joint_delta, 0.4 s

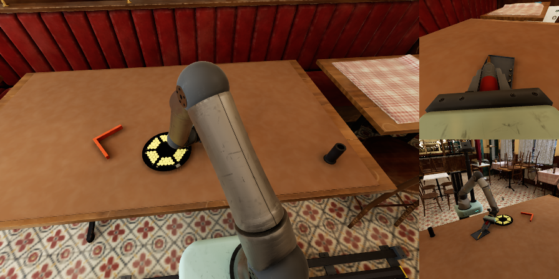R joints -23 45 3 112 -89 70 -25, 576 31 43, 51 -78 -36, -84 -54 0, 30. Torso joints 405. Base. Camera 8 141 652, 64 -7 -77, -12 -99 0

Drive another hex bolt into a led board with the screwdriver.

R512499497501492481497470
